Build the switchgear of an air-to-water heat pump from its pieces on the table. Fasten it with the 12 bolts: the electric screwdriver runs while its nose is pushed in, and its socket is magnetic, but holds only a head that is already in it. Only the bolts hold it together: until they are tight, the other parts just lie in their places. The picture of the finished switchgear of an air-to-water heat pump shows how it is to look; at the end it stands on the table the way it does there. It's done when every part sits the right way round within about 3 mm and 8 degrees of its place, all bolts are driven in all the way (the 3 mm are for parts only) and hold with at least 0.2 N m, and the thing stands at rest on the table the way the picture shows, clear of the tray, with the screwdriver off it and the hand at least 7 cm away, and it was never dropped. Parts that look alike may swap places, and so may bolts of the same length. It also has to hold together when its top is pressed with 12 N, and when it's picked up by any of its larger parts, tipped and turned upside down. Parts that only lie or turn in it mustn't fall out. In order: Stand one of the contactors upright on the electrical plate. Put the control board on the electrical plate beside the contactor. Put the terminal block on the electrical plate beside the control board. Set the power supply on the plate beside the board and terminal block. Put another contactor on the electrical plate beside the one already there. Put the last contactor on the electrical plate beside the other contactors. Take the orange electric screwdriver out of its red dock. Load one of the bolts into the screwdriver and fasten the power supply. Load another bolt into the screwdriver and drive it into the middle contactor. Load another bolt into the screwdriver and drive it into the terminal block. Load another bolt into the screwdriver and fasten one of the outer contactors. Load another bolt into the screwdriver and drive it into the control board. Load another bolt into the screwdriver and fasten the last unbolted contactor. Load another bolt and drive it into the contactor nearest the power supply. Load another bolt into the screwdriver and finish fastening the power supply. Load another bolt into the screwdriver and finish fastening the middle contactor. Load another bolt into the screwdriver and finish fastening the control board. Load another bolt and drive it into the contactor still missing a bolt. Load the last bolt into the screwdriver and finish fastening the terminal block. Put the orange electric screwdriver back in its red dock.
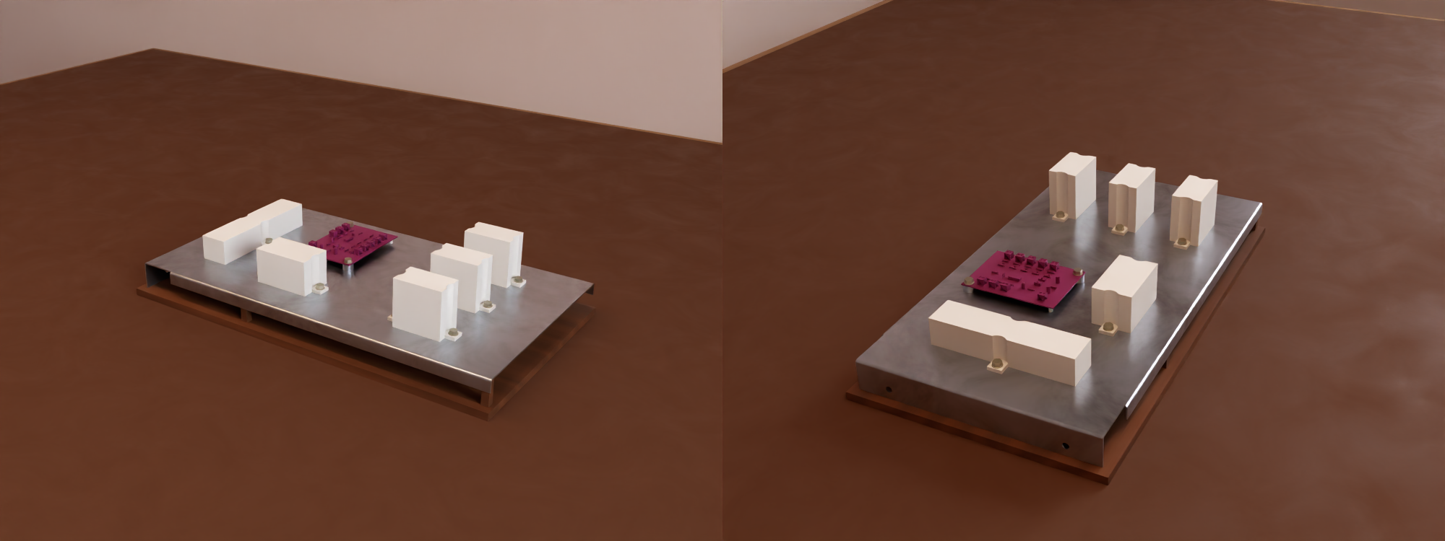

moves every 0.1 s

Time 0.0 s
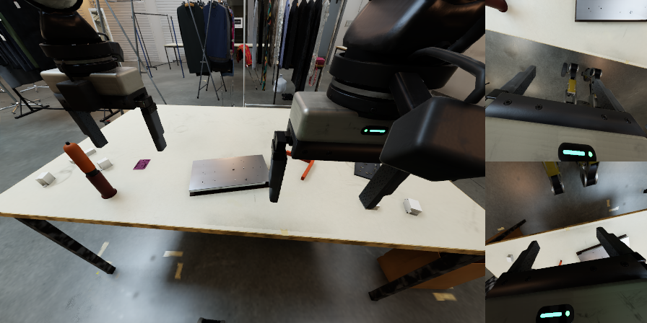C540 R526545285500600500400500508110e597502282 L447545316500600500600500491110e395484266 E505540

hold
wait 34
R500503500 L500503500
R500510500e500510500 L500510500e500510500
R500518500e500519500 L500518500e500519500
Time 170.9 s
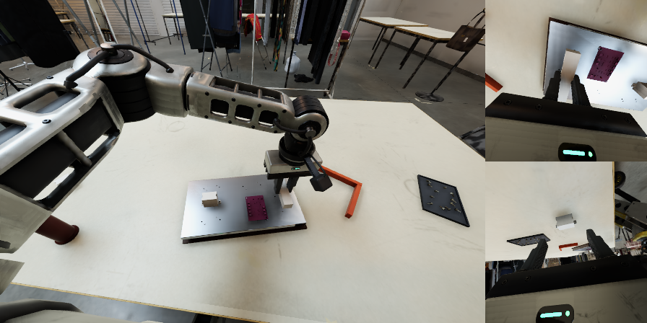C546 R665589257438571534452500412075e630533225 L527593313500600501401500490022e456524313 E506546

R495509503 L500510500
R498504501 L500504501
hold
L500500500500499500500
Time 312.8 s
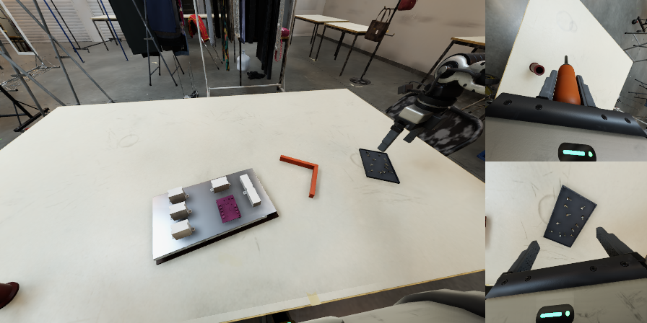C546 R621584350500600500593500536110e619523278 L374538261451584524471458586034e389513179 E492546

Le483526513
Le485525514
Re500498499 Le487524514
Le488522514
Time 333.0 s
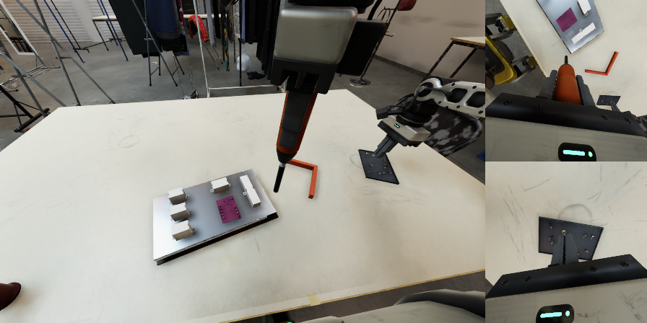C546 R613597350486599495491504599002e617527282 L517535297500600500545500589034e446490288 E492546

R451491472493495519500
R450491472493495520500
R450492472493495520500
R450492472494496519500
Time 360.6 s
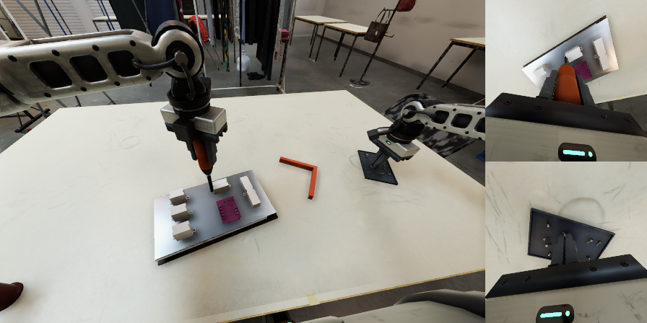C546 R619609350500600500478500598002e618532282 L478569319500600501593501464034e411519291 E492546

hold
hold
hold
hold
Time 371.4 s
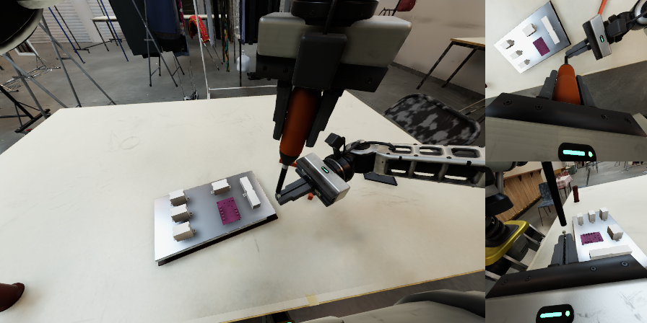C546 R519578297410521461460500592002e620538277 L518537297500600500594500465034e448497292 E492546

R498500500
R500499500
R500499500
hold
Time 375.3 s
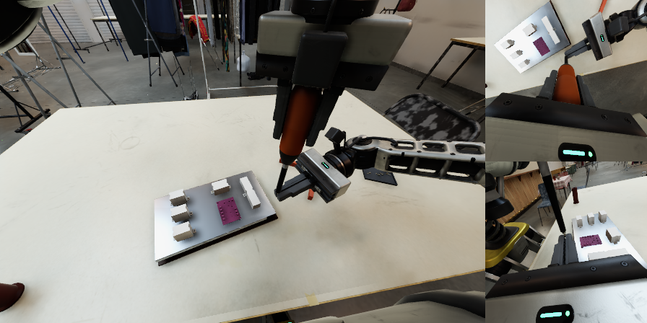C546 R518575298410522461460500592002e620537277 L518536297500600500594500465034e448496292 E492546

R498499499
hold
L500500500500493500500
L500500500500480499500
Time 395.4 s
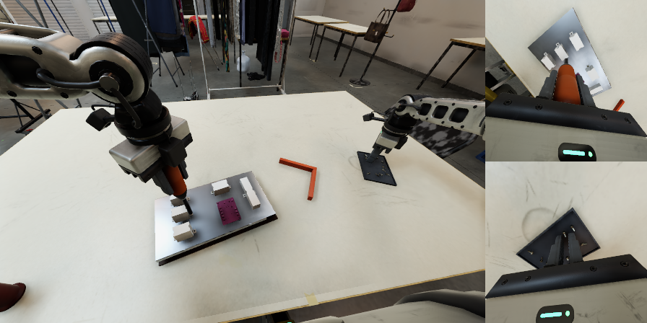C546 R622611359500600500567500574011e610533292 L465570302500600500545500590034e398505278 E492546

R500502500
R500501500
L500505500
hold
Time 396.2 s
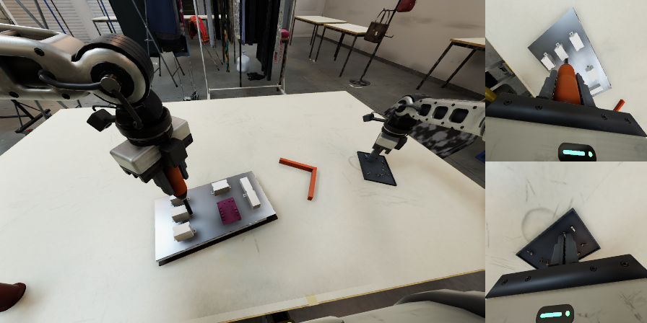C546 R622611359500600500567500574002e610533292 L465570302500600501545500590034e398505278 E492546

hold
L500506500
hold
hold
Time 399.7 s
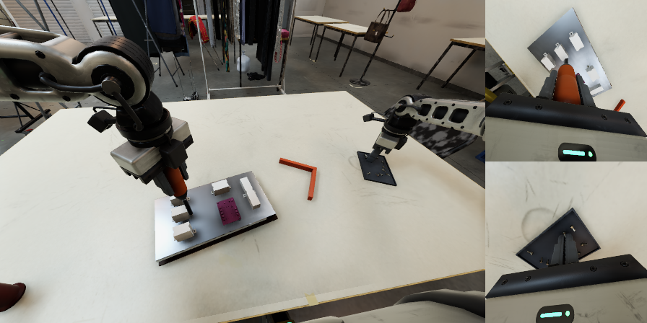C546 R622611359500600500567500574002e610533292 L465571302500600501545499589034e398505278 E492546

hold
hold
hold
hold
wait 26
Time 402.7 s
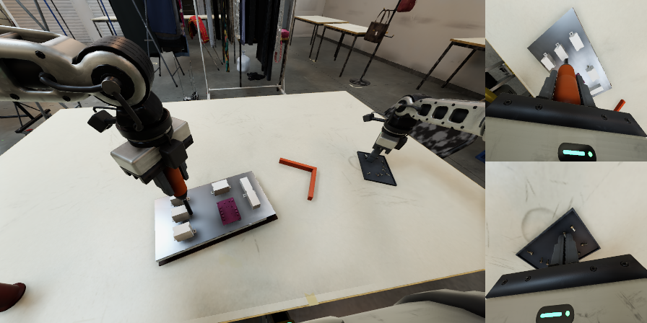C546 R622611359500600500567500574002e610533292 L465571302500600501545499589034e398505278 E492546

hold
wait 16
L500503500
R500497500 L500485500
R500492500 L500463500
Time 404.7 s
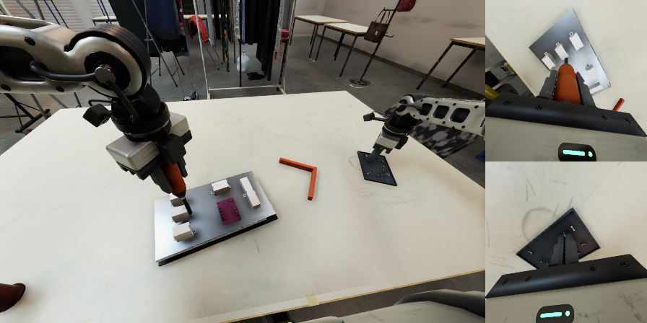C546 R622610359500600500567500574002e610533291 L465566302500600500545500589034e398504277 E492546

R498484499500499501500 L501462499
R496479497499498502500 L504476499
R486479492498495506500 L513482498
R474483485497492510500 L524479498e521483507
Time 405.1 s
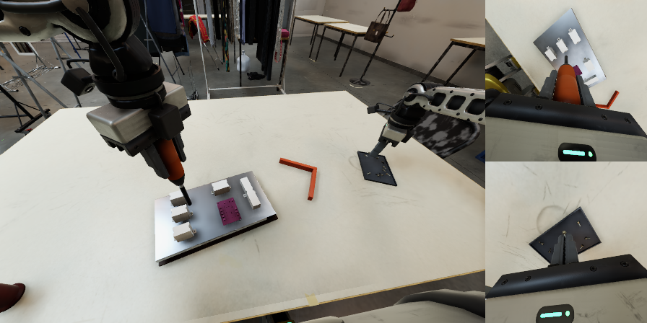C546 R617602356494600498563505578002e613530288 L469555301500600500545500589034e400499276 E492546

R464487477496488514500 L535477496
R456489472495485518500 L541477495
R451491470495484520500 L543479495
R450491470496484521500 L544481494
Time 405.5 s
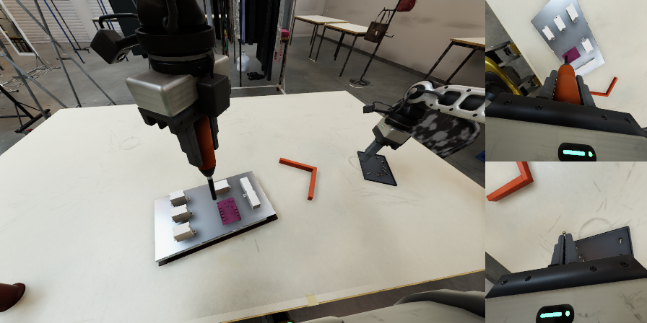C546 R598597345470595488540524588002e618529281 L487545299499600500545500589034e415491282 E492546

R451491470497484522500 L544480493e541483506
R452490470498485522500 L544478493
R452490470500486522500 L543480493
R452492470501486523500 L540483495
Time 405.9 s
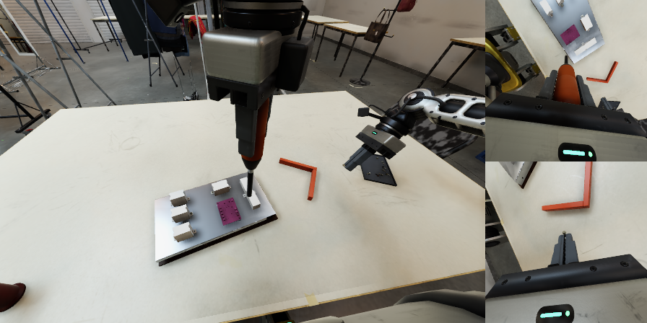C546 R577593332446581478510533594002e621531276 L506537296499600500545500589034e433485284 E492546

R452492471501487523500e503502493 L533491499
R451491472502488524500 L526499502
R451491472503489524500 L517504504
R452490472504490524500 L510505504
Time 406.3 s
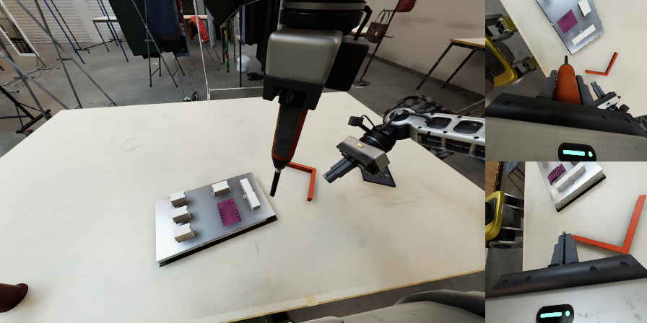C546 R556590319426560468482528594002e622534273 L516538297500600500545500589034e445485285 E492546

R454488471505491525500
R455488470506492525500
R456489470506494524500 L500499500
R457489472505495523500
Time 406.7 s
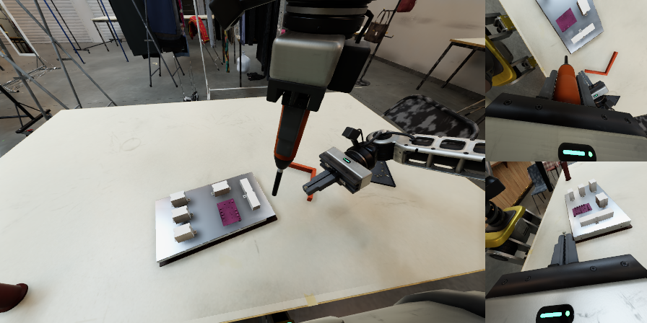C546 R537585306413533463464510593002e623537272 L517539297500600501545500589034e446486285 E492546

R461490476504496518500e496505508
R466492482503498512500
R472493487502499507500
R477494489
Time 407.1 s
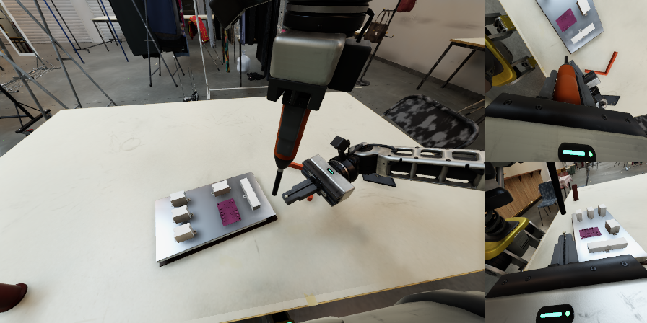C546 R523581299410520461460500592002e621539275 L517538297500600500545500589034e446486285 E492546

R482495493
R488497496
R494499498
hold
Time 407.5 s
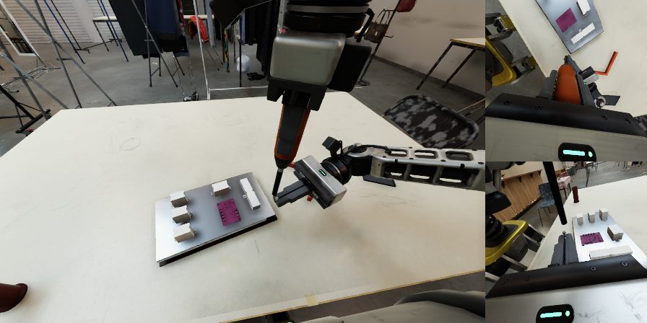C546 R518580297410520461460500592002e620539277 L517538297500600501545500589034e446486285 E492546

hold
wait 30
R498497501
R496494502
R495493502
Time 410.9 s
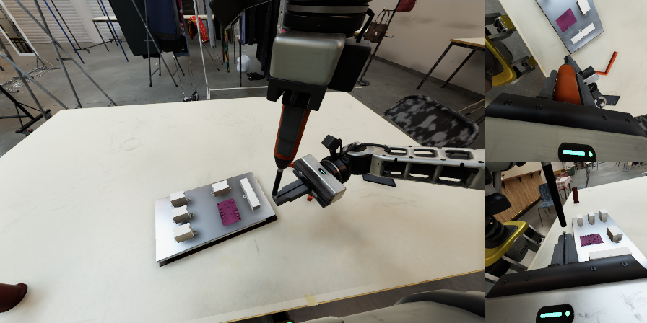C546 R517579297410520461460500592002e619539278 L517538297500600501545500589034e446486285 E492546

R497493501
R499495499
hold
R499499499
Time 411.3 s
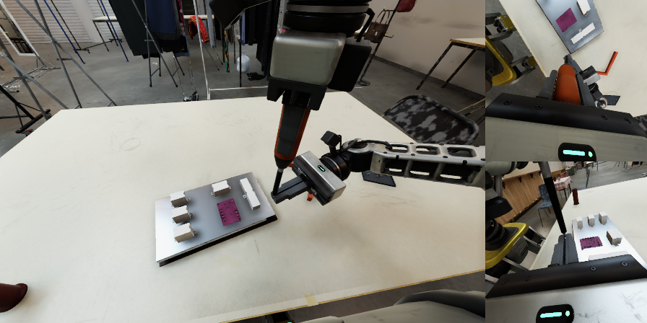C546 R517577297410521461460500592002e619539278 L517538297500600500545500589034e446486285 E492546

R498499499
hold
R498500499
R499500499 L501499500501508499500
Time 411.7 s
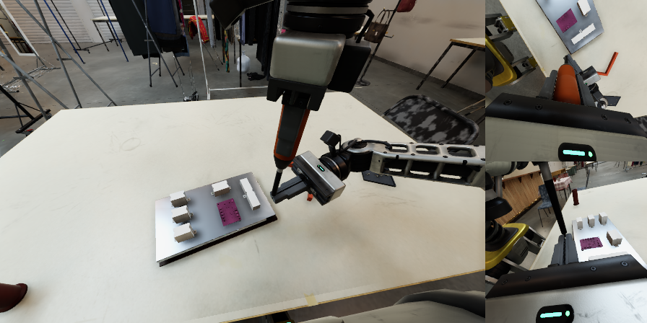C546 R516576297410520461460500592002e619539278 L517539297499600500545500589034e446486285 E492546

R500500500 L501498500501521499500
R501500500 L501498500500529499500
R501500500 L501499501500531499500
R501500500 L500499500500532499500
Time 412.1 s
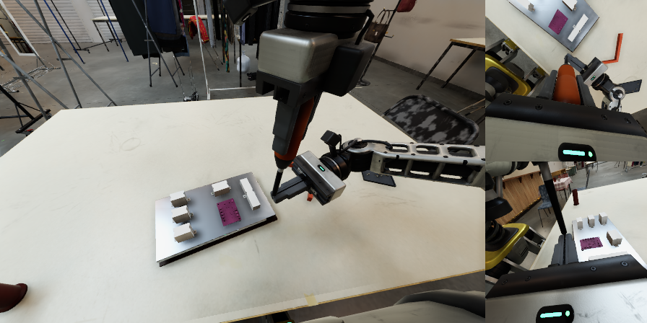C546 R516576297410520461460500592001e619539278 L517538297499600500575500566034e446489288 E492546

R501500500 L500499500501532499500
L500499500501531499500
L500499500500531500500e501506503
L500498500500532500500
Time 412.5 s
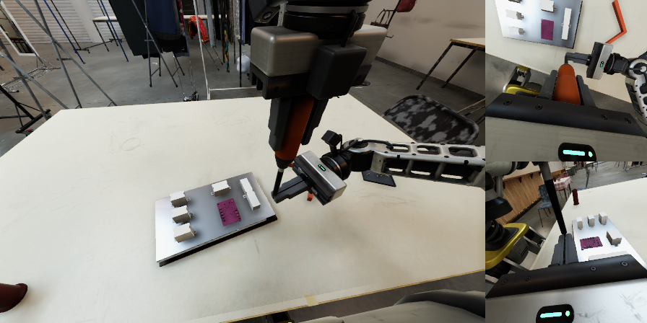C546 R517576297410520461460500592001e620539277 L517538297500600501597500524034e446493290 E492546

R499499500 L500498500500532500500
L500498500500531500500
L500499500500531500500
L500499500500531500500
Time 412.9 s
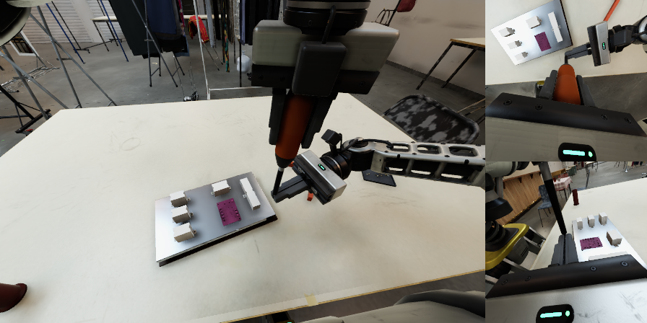C546 R516576297410520461460500592001e619539278 L517538297500600500597500476034e446497292 E492546

L500499500500531499500
L500499500500523499500
L500499500500511500500
hold
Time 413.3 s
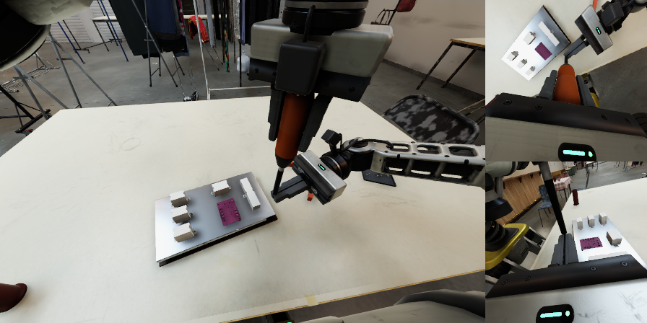C546 R516576297410520461460500592001e619539278 L517538297500600500584500446034e447499293 E492546

hold
hold
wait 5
R500501500500500500514
R500501500500500500506
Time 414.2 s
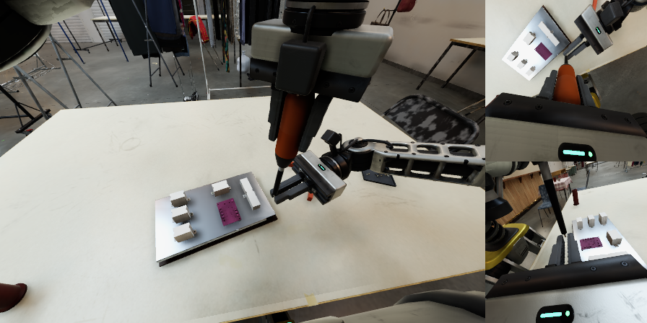C546 R516576297410520461460500592015e619539278 L517538297500600500584500446034e447499293 E492546

hold
hold
R500501500
R500502500
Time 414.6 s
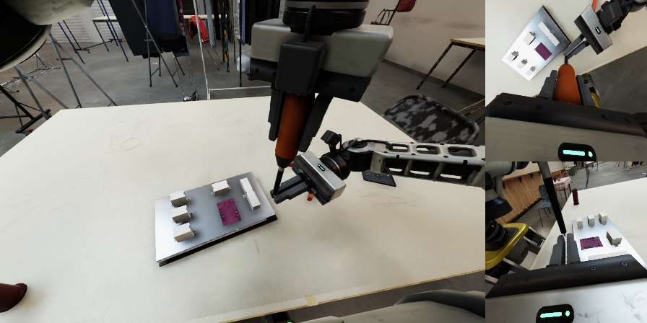C546 R516576297410520461460500592005e619539278 L517538297500600500584500446034e447499293 E492546

R500504500
R500506500
R500508500
R500508500
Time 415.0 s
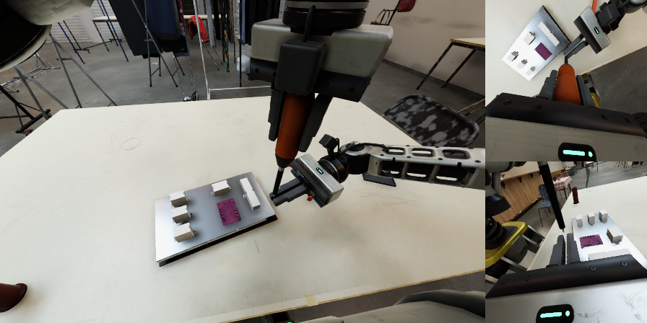C546 R516579297410520461460500592005e619540278 L517538297500600500584500446034e447499293 E492546

R500507500
hold
hold
hold
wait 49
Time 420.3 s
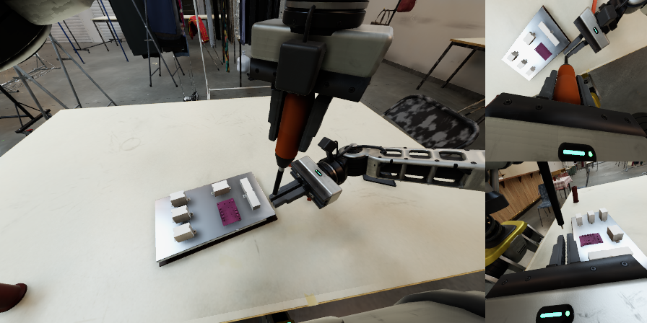C546 R516580297410520461460500592005e619540279 L517538297500600500584500446034e447499293 E492546

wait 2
R502500500 L499500501500499500500
R508500503 L495504506500498500500
R517501508500500499504 L490509513500496500500e489503502
R527503513500501496500 L483516522500493500500
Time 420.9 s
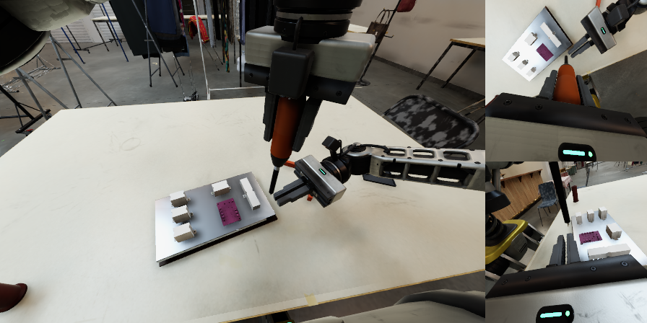C546 R520581299410521461461500592007e620540277 L515540300500600500586500449034e444500294 E492546

R535505518500501492500 L477522528500491500500
R541508523499502487500 L475525531500490500500
R544509527499503483500 L476525529500491500500
R544510528498503481500 L483523521500493500500
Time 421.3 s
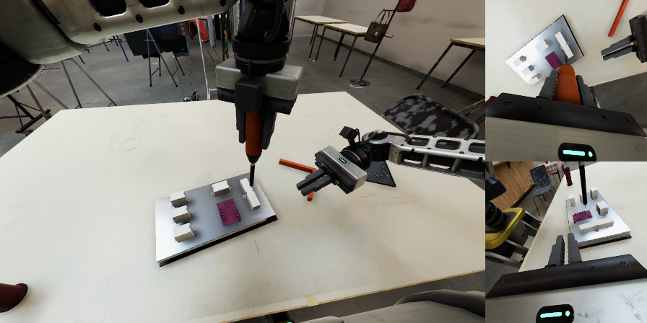C546 R538584308414537464464508593008e622537273 L505551313500600500592500461034e435507296 E492546

R544511529498504480500 L490520512501496500500
R543511530499505479500 L496513505
R543511529500505479500e498492506 L499506501
R544511529500506479500 L500502500
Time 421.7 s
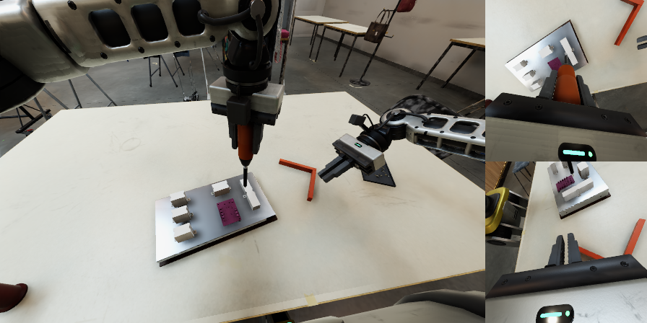C546 R557589321427560469475519595008e622534274 L502558316500600501594500465034e433511296 E492546

R545510530500507480500
R545509529501507480500
R545508529502507480500
R546509530502508480500
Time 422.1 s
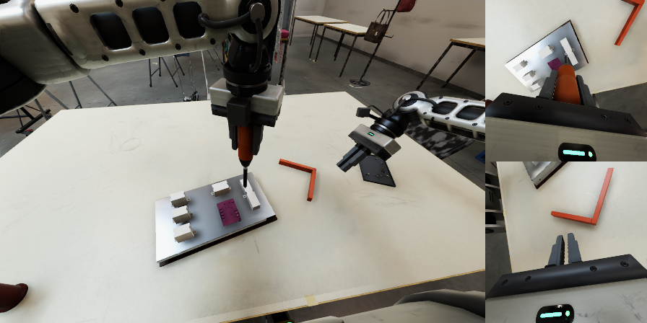C546 R577593334445580477492523597008e620532278 L502558316500600501593500464034e433511297 E492546

R546510531503509480500e492494514
R546510530503509481500
R546510530504509481500
R546511531505509481500
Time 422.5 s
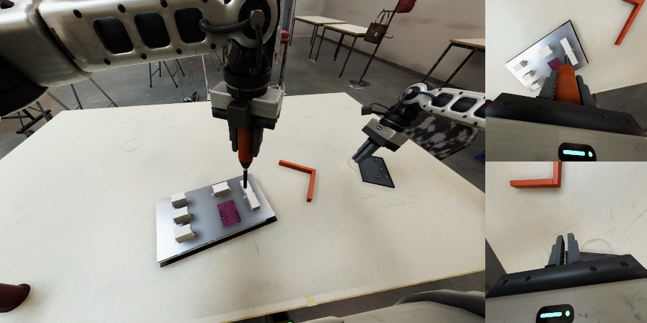C546 R597598347467593486512519597008e616532284 L502560316500600501593500464034e432512297 E492546

R545509532505509481500
R545508531505510482500
R542509529506509483500
R534512523505507486500
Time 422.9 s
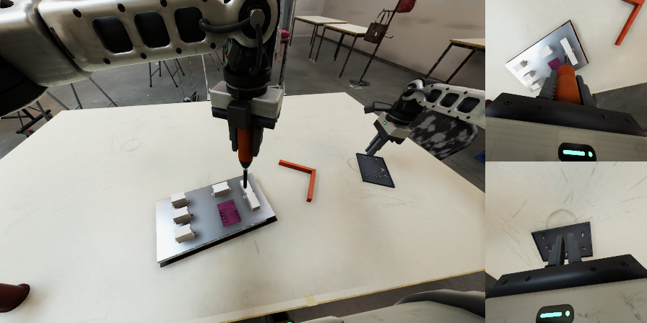C546 R617602360491600496530507595008e609533292 L502559316500600501593500464034e432512297 E492546

R523514516504505490500
R512514509503502495500
R504512503
R501507501501500499500
